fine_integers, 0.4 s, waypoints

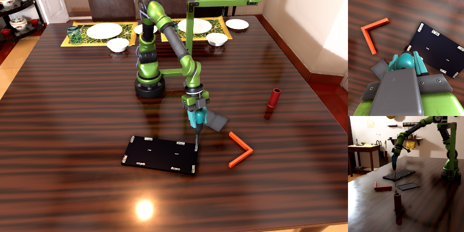R 440 196 162, 31 14 -94, 41 -91 0, 40. Camera 1111 41 865, -71 6 -70, 9 100 0
44001,19623,16162,-29610,-6357,-5106,3993

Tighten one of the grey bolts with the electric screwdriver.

44003,19624,15650,-29603,-6355,-5122,3002
